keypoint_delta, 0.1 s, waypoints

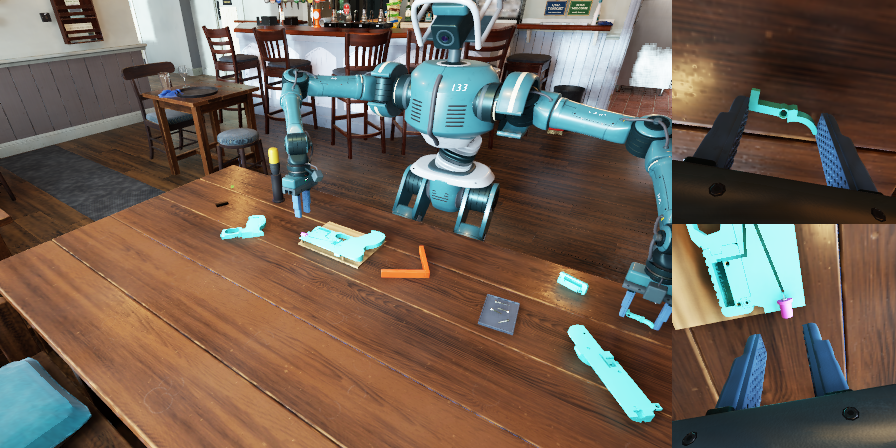R -117 575 1056, 1 100 -8, -55 -6 -83, 31. L 679 655 662, -1 100 1, 76 1 -65, 55. Base. Camera 1443, -1 51 86, 100 3 0

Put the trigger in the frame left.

R516476514517499474529491468 L483468505489504522492494510 B500500500
